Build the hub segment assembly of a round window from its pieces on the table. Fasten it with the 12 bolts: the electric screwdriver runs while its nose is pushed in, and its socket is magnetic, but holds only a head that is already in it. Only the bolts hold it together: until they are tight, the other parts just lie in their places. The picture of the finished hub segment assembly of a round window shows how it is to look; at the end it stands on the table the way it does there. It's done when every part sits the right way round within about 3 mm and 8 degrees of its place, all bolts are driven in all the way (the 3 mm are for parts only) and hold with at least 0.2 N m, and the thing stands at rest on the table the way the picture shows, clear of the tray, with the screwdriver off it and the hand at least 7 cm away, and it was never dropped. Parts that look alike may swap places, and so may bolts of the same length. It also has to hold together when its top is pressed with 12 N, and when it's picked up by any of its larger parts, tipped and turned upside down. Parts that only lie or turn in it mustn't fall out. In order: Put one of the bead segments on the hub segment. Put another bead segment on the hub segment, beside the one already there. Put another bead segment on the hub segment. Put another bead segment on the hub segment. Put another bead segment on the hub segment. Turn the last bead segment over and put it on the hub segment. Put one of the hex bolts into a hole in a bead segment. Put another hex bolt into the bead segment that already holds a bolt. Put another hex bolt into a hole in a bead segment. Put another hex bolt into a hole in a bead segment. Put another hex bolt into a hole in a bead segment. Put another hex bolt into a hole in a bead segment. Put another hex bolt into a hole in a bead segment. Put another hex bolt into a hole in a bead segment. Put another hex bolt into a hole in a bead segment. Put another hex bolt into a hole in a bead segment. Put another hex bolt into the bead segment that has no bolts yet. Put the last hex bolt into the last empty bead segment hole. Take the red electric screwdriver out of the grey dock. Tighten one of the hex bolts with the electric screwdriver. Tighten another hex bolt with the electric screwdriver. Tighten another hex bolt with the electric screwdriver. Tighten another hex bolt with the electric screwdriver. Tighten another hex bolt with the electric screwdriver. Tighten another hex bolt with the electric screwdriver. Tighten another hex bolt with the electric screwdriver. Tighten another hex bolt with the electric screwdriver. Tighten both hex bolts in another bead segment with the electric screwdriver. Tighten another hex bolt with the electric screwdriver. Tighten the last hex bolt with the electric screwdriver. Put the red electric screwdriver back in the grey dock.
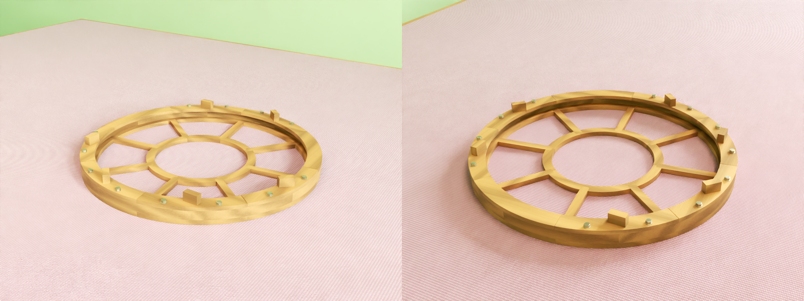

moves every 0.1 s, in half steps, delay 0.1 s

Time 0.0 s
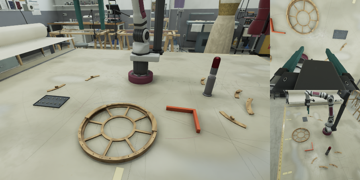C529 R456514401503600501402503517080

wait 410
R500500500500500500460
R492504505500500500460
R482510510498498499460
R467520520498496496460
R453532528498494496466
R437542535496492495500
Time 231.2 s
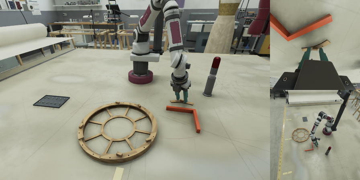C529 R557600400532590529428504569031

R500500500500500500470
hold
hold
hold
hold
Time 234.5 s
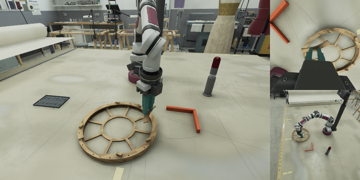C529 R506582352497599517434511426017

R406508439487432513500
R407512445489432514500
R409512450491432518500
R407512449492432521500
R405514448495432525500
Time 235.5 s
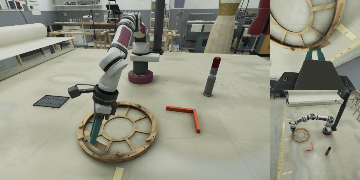C529 R461590330462592489532502405017

R478526489499486509500
R491522495
R498514499
R500506500
hold
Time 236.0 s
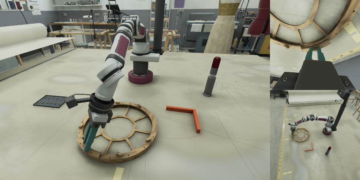C529 R459594329459590487538503408017

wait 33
R502502501498502499500
R502506504
R503508502
R505508503501500498500
R504506505
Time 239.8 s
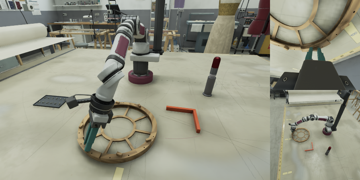C529 R459595329459590486537502407017

R503504507
hold
R501504503
hold
R501504503
hold
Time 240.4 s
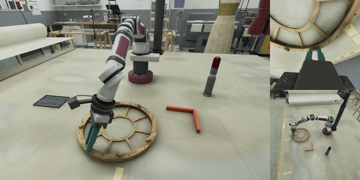C529 R460596330460591486537502407017

hold
R500504500
hold
hold
hold
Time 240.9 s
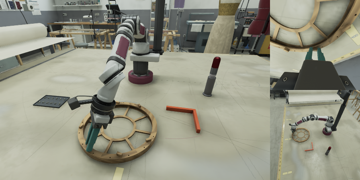C529 R460596330460591487537503407017

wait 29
R500502500498500499515
R500502500498500499513
hold
hold
hold
hold
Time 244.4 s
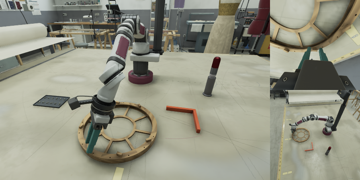C529 R460597330460591486537502407030

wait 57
R500498500
R501490503
R499480506500502500500
R490470513499510497500
R474464524497520493484
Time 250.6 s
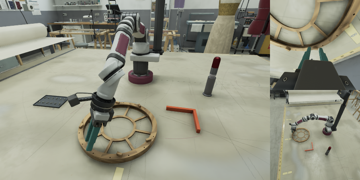C529 R459594331460591486536502407030

R456462539493534489500
R441464551491546488500
R431468561490554485500
R422474568490560482500
R416480574490564482500
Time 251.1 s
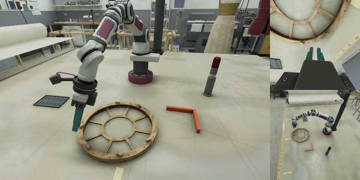C529 R446585342466594492501492400014

R415488575489564484500
R418494575489566484500
R421498574490566485500
R423500575492566486500
R420504576492566486500
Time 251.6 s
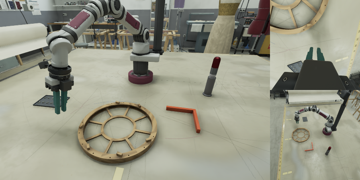C529 R425582360478598498445486418014

R421508574490568485500
R422512572492568486500
R420514571492566486500
R420516571492566486500
R421518569492566486500
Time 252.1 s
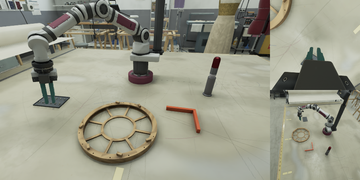C529 R404585379491600499407492464014

R426518565496562488500
R431518557496554488500
R443514545496544491500
R458510531498532496500
R474504520498518499500
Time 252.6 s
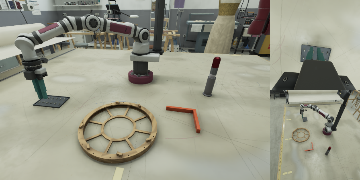C529 R386589393501600495401502514014

hold
R496500502500502500500
hold
hold
hold
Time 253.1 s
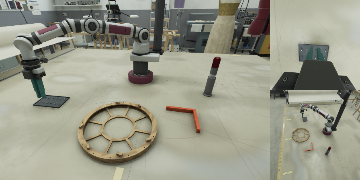C529 R385589395501600495402502517014

R501500498
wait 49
R499500502
R499500509
R500502519500502500500
R500502535497504501500
R499502548497506501500
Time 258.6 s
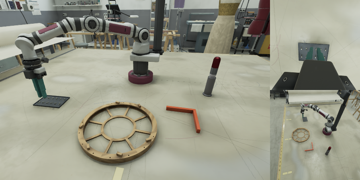C529 R385589397501600495402502518014

R504508560497506501500
R508512565497506501500
R510514557497506501500
R508514545
R505514526501502498500
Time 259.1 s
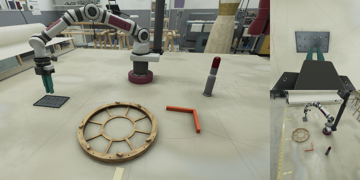C529 R386592413500600491403502523014

R502510513501502498500
R500506504
hold
hold
hold
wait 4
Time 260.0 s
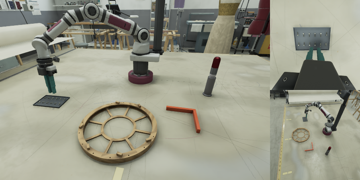C529 R386593414500600492403502524014

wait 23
R500504500
R499508497
R499516497
R499522497
R499528497
R500528496
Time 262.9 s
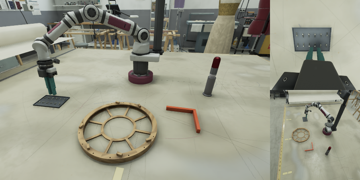C529 R386597414500600492403502524014

R500524496
R499516497
R499508497
hold
R499504497500498500486
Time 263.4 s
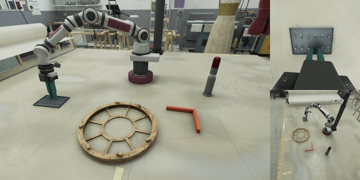C529 R386601413500600492403502524014

hold
hold
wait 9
R502502501
R502496501
R502484501
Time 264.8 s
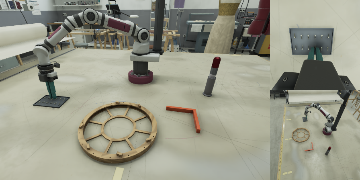C529 R386601413500600492403502523006

R502466497498504499500
R508454491499508495500
R517454482500516488500
R528458472499528483500
R539466458498540473500
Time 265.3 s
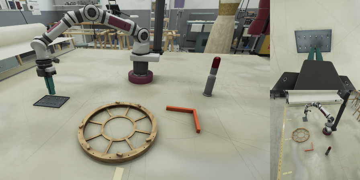C529 R388593411503600491405506529006

R546474446499550467500
R555480440501556463500
R560484438504558463500
R562486439506558462500
R565488438508560463500
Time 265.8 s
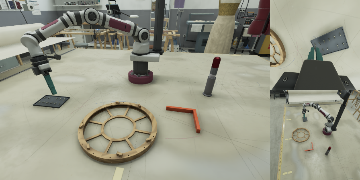C529 R399586398524596485430528566006

R568490436510560464500
R568492436512560465500
R568498436513560466500
R570502437513562466500
R570504437512562468500
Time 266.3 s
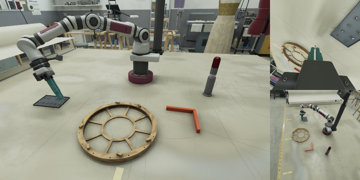C529 R415584382542587477483533593006

R569506439511560467500
R572508438510560464500
R573508441510558464500
R567512447510554464500
R555516454508546467500
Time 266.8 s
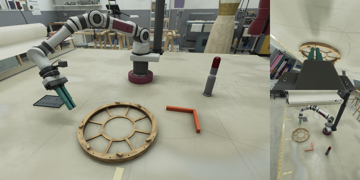C529 R433587367551577461541519589006

R540520464504536474500
R528520472503524483500
R515516486501512491500
R507512497500504496500
hold
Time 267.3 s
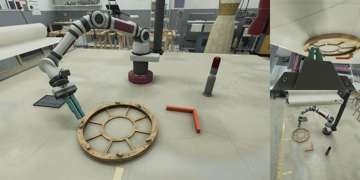C529 R443591359553568450566504575006

hold
hold
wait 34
R500504500
R502510501503502499500
R502516501504504498500
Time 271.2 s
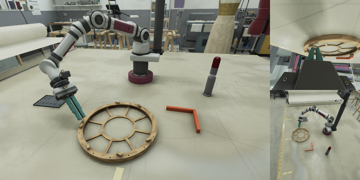C529 R443592360553568449566504575006

R502514501
R500510500
R500508500
R500506500
R500504500498500496500
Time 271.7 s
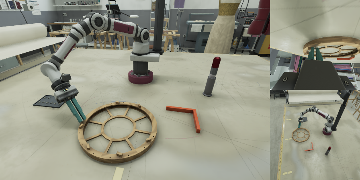C529 R443595360553568450568502574006

R503504499493500491500
R500502500486500485500
R500500500480500479500
R497502501476500474500
R497502501478500475500
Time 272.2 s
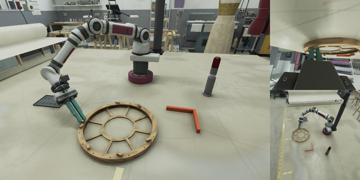C529 R443596360560557444568502574006

R497502501479500476500
R499502502483500481500
R499502502488500486500
R499500502493500491500
R500500500
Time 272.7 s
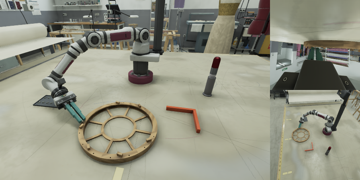C529 R443596360569535436568501574006

R500500500498500499500
hold
hold
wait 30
R500500500500500500515
R500500500500500500507
